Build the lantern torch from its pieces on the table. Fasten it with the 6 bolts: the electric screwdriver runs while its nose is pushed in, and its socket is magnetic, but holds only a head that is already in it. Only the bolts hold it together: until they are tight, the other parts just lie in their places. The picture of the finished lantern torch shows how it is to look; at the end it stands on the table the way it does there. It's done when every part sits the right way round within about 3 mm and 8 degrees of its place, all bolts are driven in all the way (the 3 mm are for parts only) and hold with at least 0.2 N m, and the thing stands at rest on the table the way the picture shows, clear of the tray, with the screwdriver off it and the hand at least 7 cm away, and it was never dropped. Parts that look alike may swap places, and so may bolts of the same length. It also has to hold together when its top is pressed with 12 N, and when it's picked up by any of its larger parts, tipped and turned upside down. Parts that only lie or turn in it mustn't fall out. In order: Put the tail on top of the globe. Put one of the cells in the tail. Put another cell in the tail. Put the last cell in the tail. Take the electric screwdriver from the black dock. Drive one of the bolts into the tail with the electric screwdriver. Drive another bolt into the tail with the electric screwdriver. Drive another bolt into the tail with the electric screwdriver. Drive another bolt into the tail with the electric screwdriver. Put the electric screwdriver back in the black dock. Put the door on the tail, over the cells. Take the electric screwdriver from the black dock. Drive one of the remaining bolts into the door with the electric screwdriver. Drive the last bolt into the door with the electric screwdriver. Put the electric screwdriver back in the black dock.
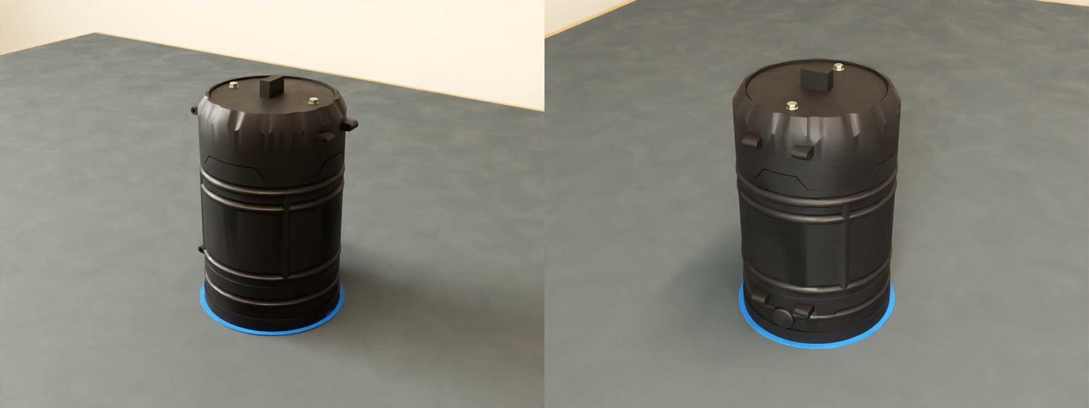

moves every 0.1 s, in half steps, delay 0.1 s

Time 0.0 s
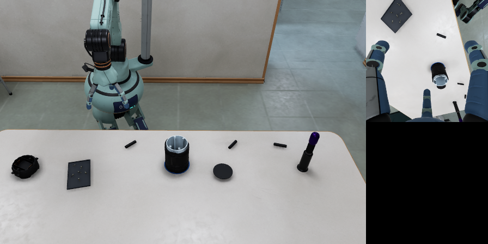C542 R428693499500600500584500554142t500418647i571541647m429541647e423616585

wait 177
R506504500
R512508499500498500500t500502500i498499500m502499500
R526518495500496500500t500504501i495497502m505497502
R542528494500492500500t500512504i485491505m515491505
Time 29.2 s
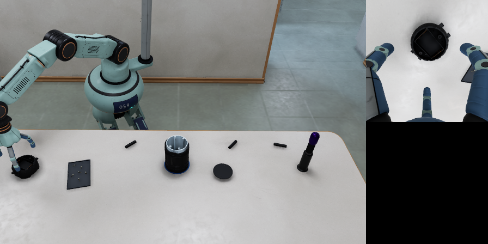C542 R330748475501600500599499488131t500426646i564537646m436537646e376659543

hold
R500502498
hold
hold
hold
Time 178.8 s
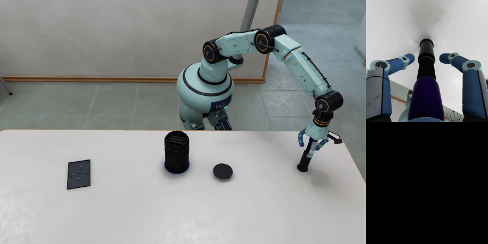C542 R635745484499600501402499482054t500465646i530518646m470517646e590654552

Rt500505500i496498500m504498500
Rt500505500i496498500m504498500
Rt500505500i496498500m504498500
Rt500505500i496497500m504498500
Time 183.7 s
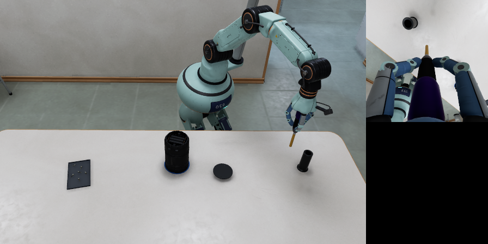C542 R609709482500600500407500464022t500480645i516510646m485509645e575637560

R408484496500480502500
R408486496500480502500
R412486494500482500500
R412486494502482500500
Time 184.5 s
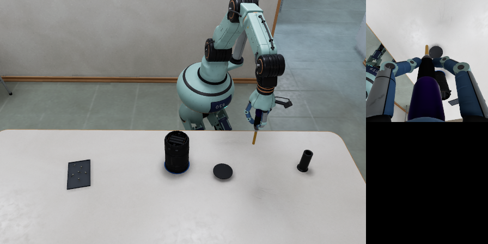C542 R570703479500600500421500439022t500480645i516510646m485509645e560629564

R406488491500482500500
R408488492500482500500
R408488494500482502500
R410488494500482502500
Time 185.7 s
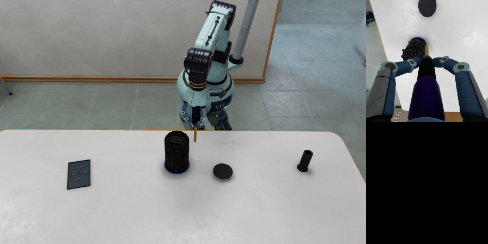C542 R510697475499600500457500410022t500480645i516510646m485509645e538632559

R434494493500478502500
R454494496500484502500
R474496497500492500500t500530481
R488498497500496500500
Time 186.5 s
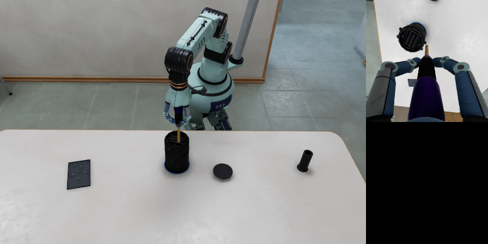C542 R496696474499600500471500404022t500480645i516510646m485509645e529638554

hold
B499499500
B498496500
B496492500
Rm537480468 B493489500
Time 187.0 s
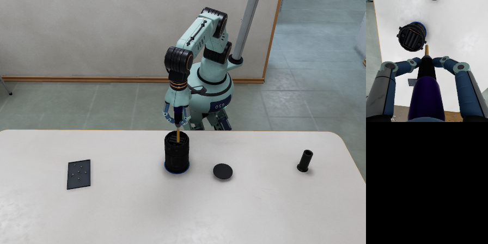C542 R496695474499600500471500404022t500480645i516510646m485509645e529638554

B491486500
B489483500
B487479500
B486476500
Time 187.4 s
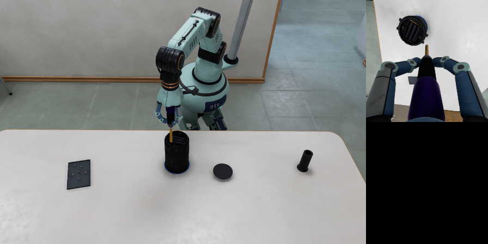C542 R489695473499600500471500404022t500480645i516510646m485509645e522638554

B485474500
B483472500
B481470500
B480467500
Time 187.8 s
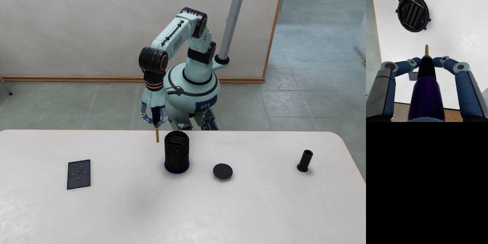C542 R474696473499600500471500404022t500480645i516510646m485509645e509638553

B479465500
B478465500
B478464500
R502496502 B477462500
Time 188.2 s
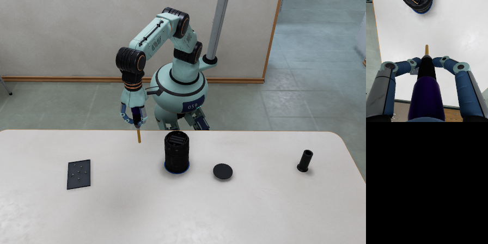C542 R458696473499600500471500404022t500480645i516510646m485509645e491638553

B476461500
B476461500
B477461500
Ri462478468 B477462500
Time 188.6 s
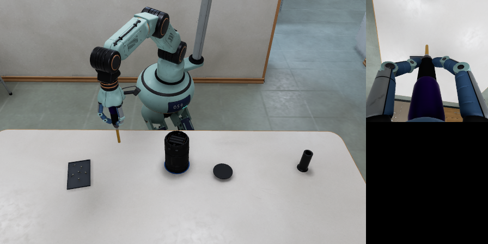C542 R435695472499600500471500404022t500480645i516510646m485509645e471638553

B477463500
B477463500
B479465500
Rt501530481 B480466500
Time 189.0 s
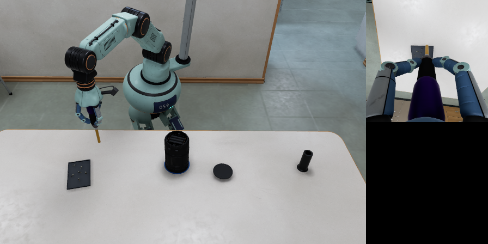C542 R416695472499600500471500404022t500480645i516510646m485509645e452638552

Rt501530481 B480468500
Rt501530481 B481469500
Rt501530481 B482471500
Rt501530481 B484474500
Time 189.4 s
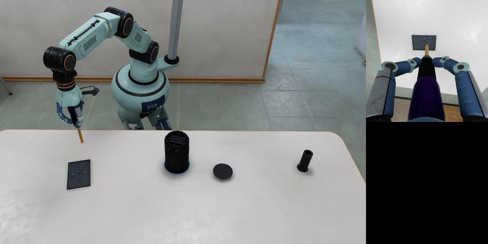C542 R402695472499600500471500404022t500480645i516510646m485509645e435638552

Rt501530481 B486477500
Rt501530481 B488479500
Rt501530481 B490483500
Rt501530481 B492486500
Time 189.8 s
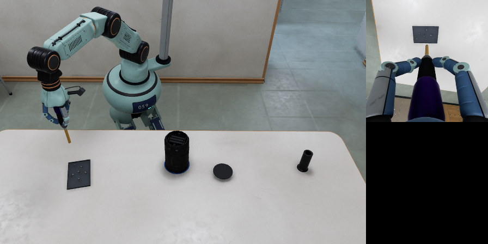C542 R388695471499600500471500404022t500480645i516510646m485509645e423638552

Rt501530481 B493489500
Rt501530481 B495493500
Rt501530481 B497496500
Rt501530481
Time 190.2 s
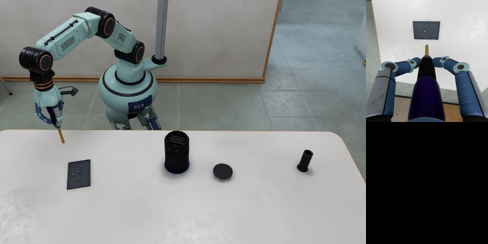C542 R383696471499600500471500404022t500480645i516510646m485509645e417638552

Rt501530481
Rt501530481
Rt501530481
Rt501530481
Rt501530481i462478467
Rt501530481
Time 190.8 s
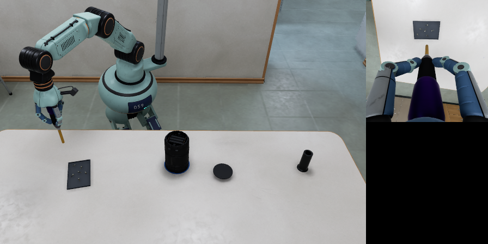C542 R383695471499600500471500404022t500480645i516510646m485509645e417638552

Rt501530481
Rt501530481
Rt501530481
Rt501530481
R500500500t501530481
R500508500t501530481
R502522502t501530481
R504544502t501530481
R504564502t501530481
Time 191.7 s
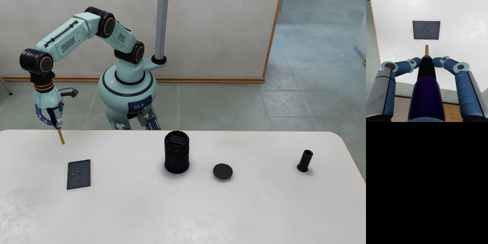C542 R383697471499600500471500404022t500480645i516510646m485509645e417638552

R504582502t501530481
R504588502t501530481
R504584502t501530481
R504572502t501530481
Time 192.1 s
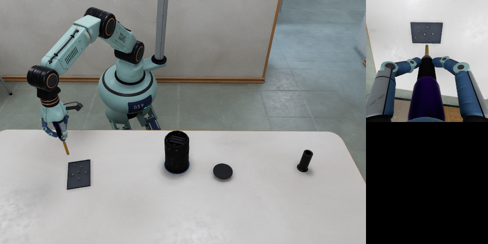C542 R384715472499600500471500404022t500480645i516510646m485509645e418639551

R504552502t501530481
R502530502t501530482
R500512500t501530482
R500502500t501530482
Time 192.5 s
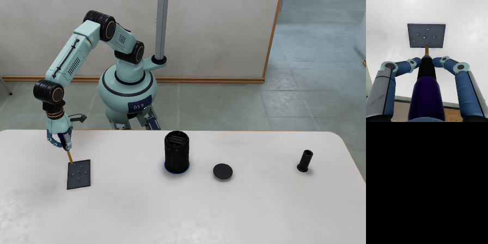C542 R385728472499600500471500404022t500480645i516510646m485509645e418641549

Rt501530482
Rt501530482
Rt501530482
Rt501530482
Rt501530482m536480468
Rt501530482
Rt501530482
Rt501530482
Rt501530482
Rt501530482
Rt501530482
Rt501530482
Rt501530482
Rt501530482
Rt501530482
Rt501530482
Rt501530481i462478466
Rt501530481
Rt501530481
Rt501530482
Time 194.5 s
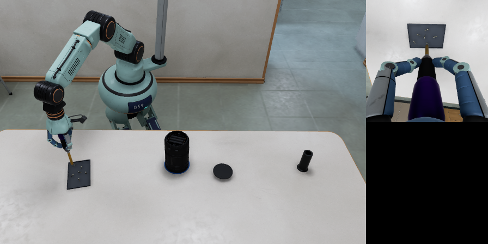C542 R385728472499600500471500404022t500480645i516510646m485509645e418641549

Rt501530482
Rt501530482
Rt501530482
Rt501530482
Rt501530482
Rt501530482
Rt501530482
Rt501530482
Rt501530482
Rt501530482
Rt501530482
Rt501530482i462477466
R500500500500506498500t501530482
R500500500500512498500t501530482
R502502498500526500500t501530482
R504506498500540500500t501530482
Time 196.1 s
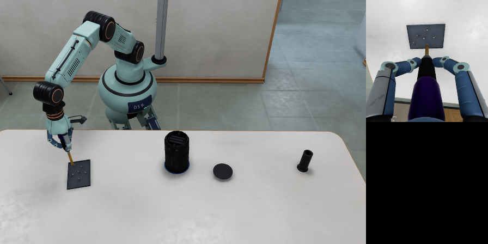C542 R385728472500600500467500406022t500480645i516510646m485509645e417641549

R506512498500552500500t501530482
R506516496500560500500t501530482
R506518494500564500500t501530482
R504520494500564500500t501530482
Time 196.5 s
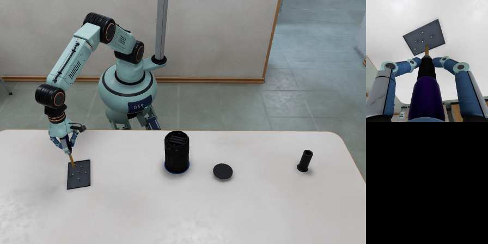C542 R386732471500600501430500429022t500480645i516510646m485509645e418642548

R506524496500564500500t501530482
R506526496498564500500t501530482
R506524496498566500500t501530481
R506520498500564500500t501530481
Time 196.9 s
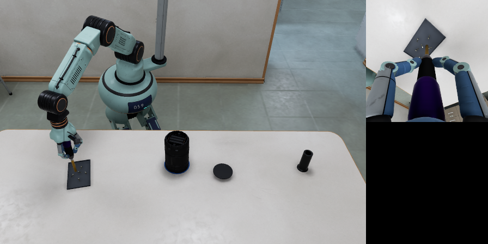C542 R387737470500600500405500470022t500480645i516510646m485509645e418644546

R506518498500558500500t501530482
R504516498500548500500t501530482
R502510498500532500500t501530482
R502504498500518500500t501530481
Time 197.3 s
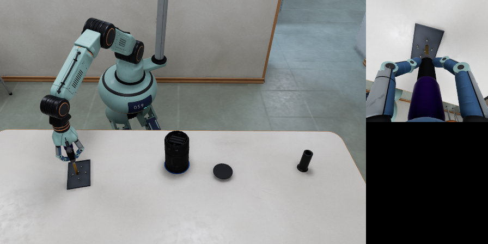C542 R388741470500600501400500510022t500480645i516510646m485509645e418646544

R502500500500510500500t501530481i461478465
R500498500t501530481
Rt501530482
Rt501530482
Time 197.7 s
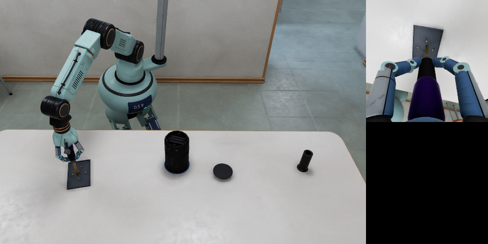C542 R388742469500600501401500516022t500480645i516510646m485509645e418646544

Rt501530482i462477465
Rt501530482
Rt501530482
Rt501530482
Rt501530482
Rt501530482
Rt501530482
Rt501530482i461477465
Rt501530482
Rt501530482m536481469
Rt501530482
Rt501530482
Rt501530482
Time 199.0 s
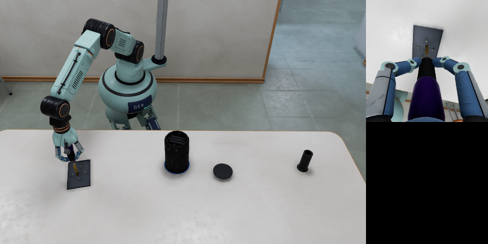C542 R388742469500600501401500516022t500480645i516510646m485509645e418646544

Rt501530482
Rt501530482
Rt501530482
Rt501530482
R502500496t501530482
R504502490t501530482
R507506486t501530482
R507508486t501530482
R504508492t501530482
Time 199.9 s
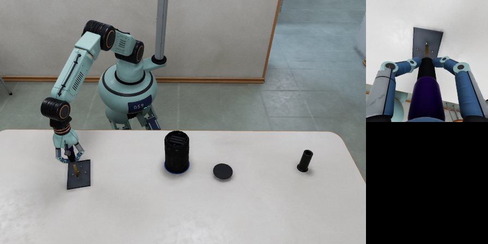C542 R389743467500600501401500516022t500480645i516510646m485509645e418648543

R502508498t501530482
R500506500500492500500t501530482
R500502500500478500500t501530482
R500500500500466500500t501530482
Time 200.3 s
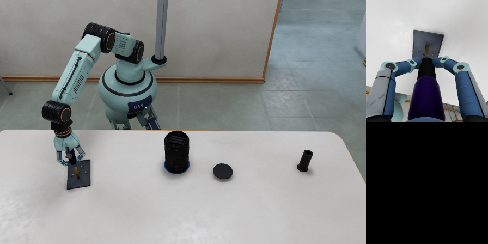C542 R390745466500600501401500514022t500480645i516510646m485509645e418650541

R500500500500458500500t501530482
R500500500500468500500t501530482
Rt501530482
Rt501530482
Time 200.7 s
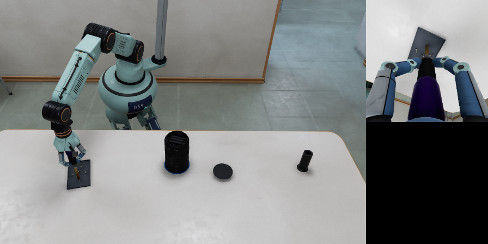C542 R390745466500600501401500488022t500480645i516510646m485509645e418650541

Rt501530482
Rt501530482
Rt501530482
Rt501530482
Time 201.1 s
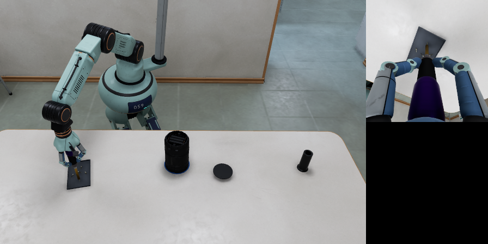C542 R390745466500600501401500487022t500480645i516510646m485509645e418650541

Rt501530482
Rt501530482
Rt501530482
Rt501530482
Rt501530482
Rt502530482
Rt502530482
R500498498t502530482
R502498498t502530482
R510498496t502530482
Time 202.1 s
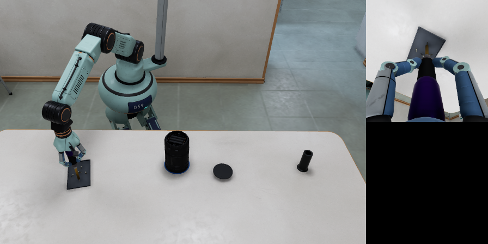C542 R390745466500600501401500487022t500480645i516510646m485509645e418650541

R522498495t502530482
R530498491t502530482
R532498492t502530482
R530498491500506500500t502530482m535481469
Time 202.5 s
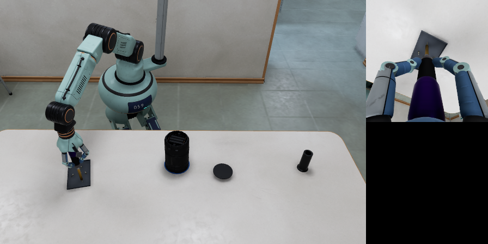C542 R394745465500600501401500487022t500480645i516510646m485509645e420650541

R524498491500516500500t502530482
R520498491500524500500t502530482
R518500491498530500500t502530482i461477464
R514500491498526500500t502530482
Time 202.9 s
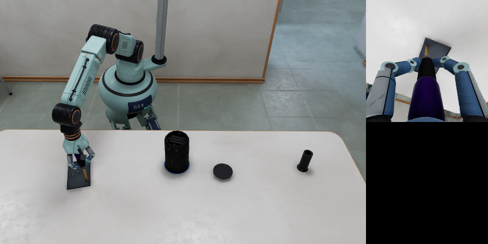C542 R400745463500600501400500497022t500480645i516510646m485509645e422650540

R512498493500514498500t502529482i461477465
R508498492500506498500t502530482
R504498494500502500500t502529482i462477465
R500496498t502529482
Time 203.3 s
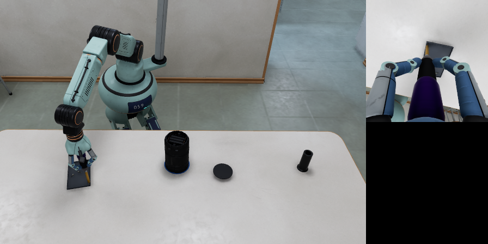C542 R402744461500600501401500511022t500480645i516511646m485510645e423651539

R498492502t502529482i461476463
R491488514t502529482i461476464
R487486523t502529482
R491488520t502529482i462476465
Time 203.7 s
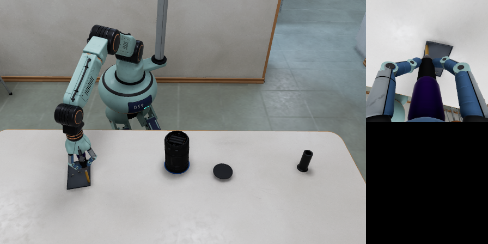C542 R402744462500600501401500511022t500480645i516510646m485509645e423650540

Rt502529482
Rt502529482
Rt502529482
Rt502529483
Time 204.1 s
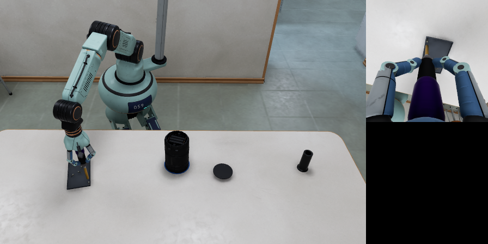C542 R400742465500600501401500511022t500480645i516510646m485509645e423647542

Rt502529483
Rt502529482
Rt502529482
Rt502529482m535481470
Rt502529482
Rt502529482
Rt502529482
Rt502529482
Rt502529482
Rt502529482
Rt502529482
Rt502529482
Rt502529482
R498498502t502529482
R494496504500504500500t502529482
R488494507498510500500t502529482
R477492515498520500500t502529482
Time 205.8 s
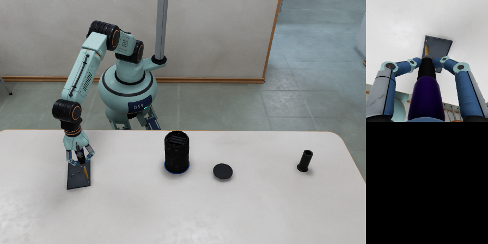C542 R399742465500600500401500513022t500480645i516510646m485509645e423647542

R467492522500530500500t502529482
R459492526500538500500t502529482
R457492526500540500500t502529482
R461496526500538500500t502529482
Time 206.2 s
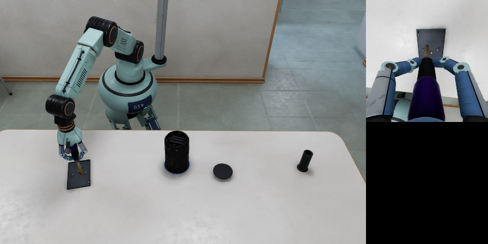C542 R392740470500600500407500536022t500480645i516510646m485509645e420645545

R465500522500534500500t502529482
R471502517502530500500t502529482
R479504511502524500500t502529482
R488504507500516502500t502529482
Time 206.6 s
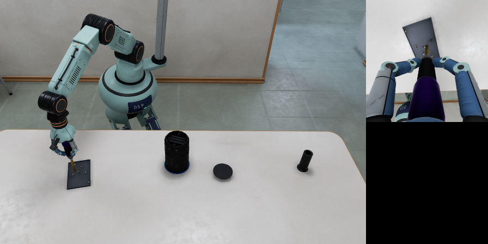C542 R385741474501600500419500558022t500480645i516510646m485509645e417643547

R492504506500510502500t502529482
Rt502529482
Rt502529482
Rt502529482
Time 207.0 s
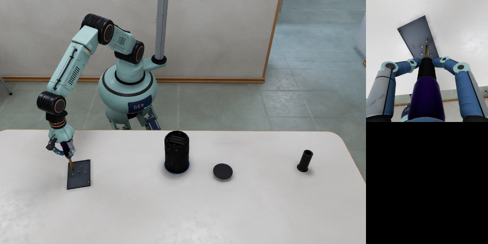C542 R383742475500600500423500563022t500480645i516510646m485509645e416643547

Rt502529482
Rt502529482
Rt502529482
Rt502529482
Rt502529482i461476464
Rt502529482
Rt502529482
Rt502529482i462477465
Rt502529482
Rt502529482
Rt502529482i461476464
Rt502529482
Rt502529482m535482470
Rt502529482
Rt502529483i462476465
R500502494t502529482
R499504488t502529482
R497506486t502529482i462477465
R497508486t502529482
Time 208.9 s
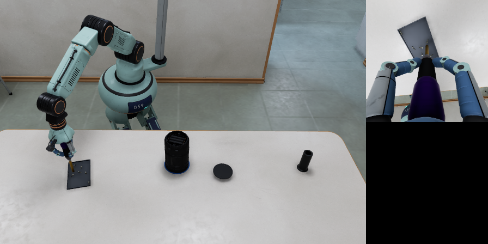C542 R383742474500600500422500563022t500480645i516510646m485510645e416644546

R498510492t502529482
R500508498498498500500t502529483
R500504500498490500500t502529483
R500502500500480500500t502529482
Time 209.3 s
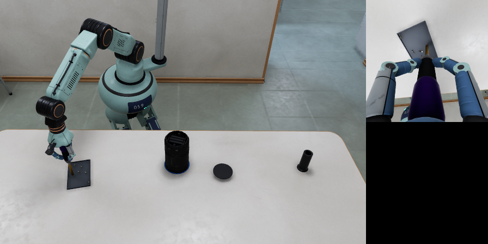C542 R382745472500600500422500563022t500480645i516510646m485510645e415646544

R500502500500468500500t502529483
R500502500500464500500t502529482
R500502500500476500500t502529482
Rt502529482
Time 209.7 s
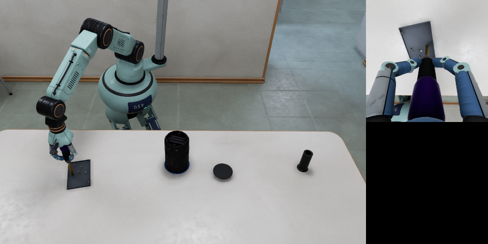C542 R383745472500600500411500545022t500480645i516510646m485510645e415646544

Rt502529482
Rt502529482
Rt502529483m535481471
Rt502529483
Rt502529483
Rt502529482
Rt502529482
Rt502529482
Rt502529482
Rt502529482
Rt502529482
Rt502529482
Rt502529482
R498500498t502529482
R498498494t502529482
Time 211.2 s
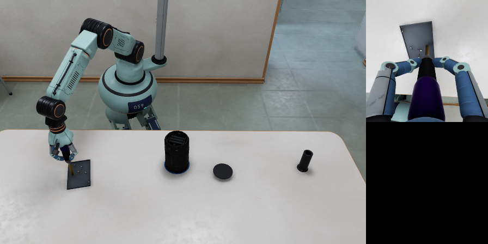C542 R383745472500600500409500542022t500480645i516510646m485510645e415646544

R501500486t502529482i462476464
R503500476t502529482m535482471
R502500468500500498500t502529483i462476465
R502500464t502529482
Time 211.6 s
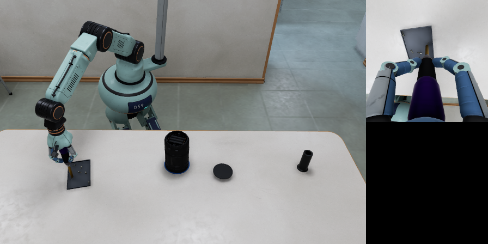C542 R383745469500600500409500542022t500480645i516510646m485510645e415649543

R502500466t502529482
R502500468500496500500t502529482
R497500474500486500500t502529482
R493500482498476500500t502529482
